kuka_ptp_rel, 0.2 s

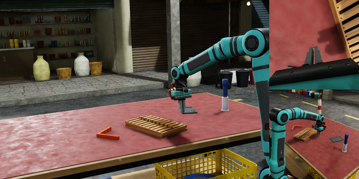R joints -2 7 106 0 70 9, 688 19 65, -6 1 -100, 14 99 0, 6. Base. Camera -666 1140 532, 85 -50 -19, -52 -85 -5

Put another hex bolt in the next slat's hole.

PTP_REL {A1 -0.33, A2 0.22, A3 -0.11, A4 4.20, A5 4.39, A6 13.03}
GRIP(5.1)
